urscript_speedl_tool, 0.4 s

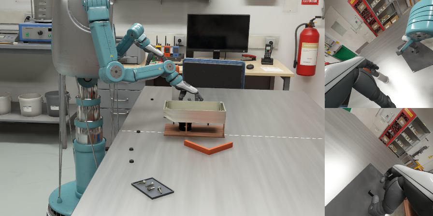R 143 528 1938, 7 100 -1, 99 -7 -13, 27, tips 16 18 106, 16 76 108, 6 43 74. L -26 381 2118, 0 100 0, -98 0 -18, 96, tips 15 12 123, 21 -106 124, 4 -106 125. Base. Camera 1323, 0 26 96, 100 -2 0

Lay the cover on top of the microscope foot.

speedl(in_tool([0.002, 0.000, 0.003, 0.00, 0.00, 0.00]), a=5) # right
rq_move(192) # right
set_thumb([0.000, 0.011, -0.001]) # right
set_index([0.002, -0.009, -0.003]) # right
set_middle([0.000, 0.000, 0.000]) # right
speedl(in_tool([0.000, 0.000, 0.000, 0.00, 0.00, 0.00]), a=5) # left
rq_move(0) # left
set_thumb([0.000, 0.000, 0.000]) # left
set_index([0.000, 0.000, 0.000]) # left
set_middle([0.000, 0.000, 0.000]) # left
set_base([0.000, 0.000, 0.000])
